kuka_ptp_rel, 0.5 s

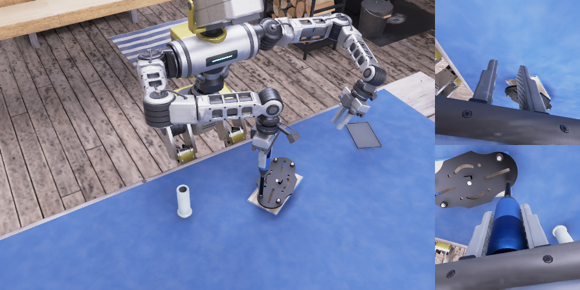R joints 101 21 -93 90 -80 90 34, 455 -45 974, 1 1 -100, 57 -82 0, 34. L joints 54 84 -62 104 112 -81 93, 352 346 882, -10 -45 -89, 98 -22 0, 26. Torso joints 371. Base. Camera 1171 -601 1854, -65 36 -68, 48 88 0

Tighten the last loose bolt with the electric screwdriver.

R: PTP_REL {A1 0.02, A2 -0.01, A3 0.04, A4 0.07, A5 0.02, A6 0.04, A7 0.09}
R: GRIP(0.4)
